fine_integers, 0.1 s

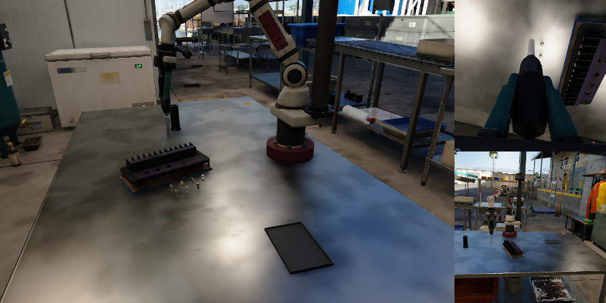R 419 -176 216, 18 4 -98, -26 96 0, 33. Camera 518 965 480, -25 -88 -40, -96 29 -2
41943,-17621,21588,-3954,29277,299,3269

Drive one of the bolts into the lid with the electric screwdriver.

42226,-16608,20894,-3962,29261,353,7
